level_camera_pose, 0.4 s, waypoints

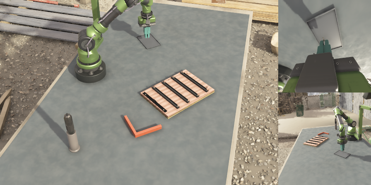R 27 1151 1827, 0 100 -3, 97 0 24, 5. Camera 1203, -1 66 75, 100 2 0
R507788707500600497597500524005

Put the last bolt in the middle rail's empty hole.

R503774674508595470596501527005
